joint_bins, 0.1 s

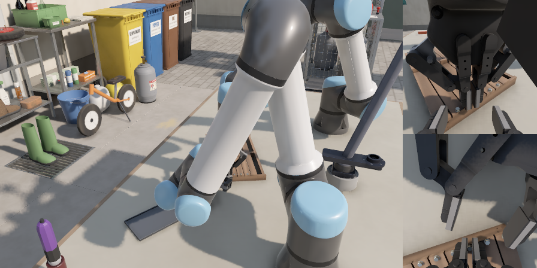R joints 49 29 100 130 90 -47, 359 134 811, 1 1 -100, 99 10 1, 5. L joints -19 16 141 101 36 29, 371 179 811, -19 -92 -34, -98 20 0, 54. Camera 72 1046 1454, 34 -82 -47, -93 -38 -2

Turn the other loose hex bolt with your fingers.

128 128 128 128 128 128 0 128 128 128 128 128 128 163
